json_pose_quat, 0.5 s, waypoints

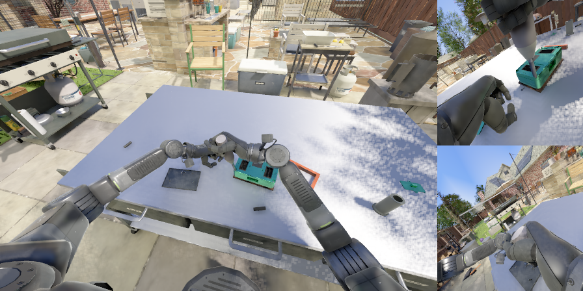R 438 152 212, -48 84 -26, 83 53 19, 0, tips 37 64 102, 20 35 72, 5 33 72, -9 28 69, -21 27 69. L 537 136 33, 7 -41 -91, -72 61 -33, 1, tips 18 -35 106, 19 -59 108, 6 -43 74, -10 -40 66, -22 -39 59. Base. Head 14 42. Camera 104 21 598, 68 17 -71, 23 -97 -1
{"right": {"position": [0.438, 0.152, 0.212], "rotation": [0.493, -0.328, -0.723, -0.357], "gripper": 0.000, "thumb": [0.037, 0.064, 0.102], "index": [0.020, 0.035, 0.072], "middle": [0.005, 0.033, 0.072], "ring": [-0.009, 0.028, 0.069], "little": [-0.021, 0.027, 0.069]}, "left": {"position": [0.537, 0.136, 0.033], "rotation": [0.050, 0.393, -0.895, 0.207], "gripper": 0.001, "thumb": [0.018, -0.035, 0.106], "index": [0.019, -0.059, 0.108], "middle": [0.006, -0.043, 0.074], "ring": [-0.010, -0.040, 0.066], "little": [-0.022, -0.039, 0.059]}, "base": [0.000, 0.000, 0.000], "head": [0.236, 0.729]}

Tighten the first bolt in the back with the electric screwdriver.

{"right": {"position": [0.440, 0.150, 0.210], "rotation": [0.488, -0.330, -0.727, -0.352], "thumb": [0.034, 0.074, 0.097], "index": [0.021, 0.044, 0.051], "middle": [0.005, 0.043, 0.056], "ring": [-0.011, 0.040, 0.051], "little": [-0.022, 0.040, 0.046]}, "left": {"middle": [0.006, -0.044, 0.075], "little": [-0.021, -0.039, 0.060]}}
